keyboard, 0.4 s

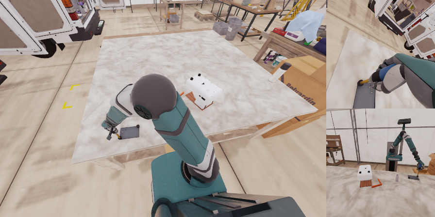R -323 657 309, 8 100 3, -92 6 38, 27, tips 15 25 124, 24 68 125, 6 67 126. Base. Camera 800, 0 80 59, 100 0 0

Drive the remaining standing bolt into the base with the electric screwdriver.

> a1 f2 x15
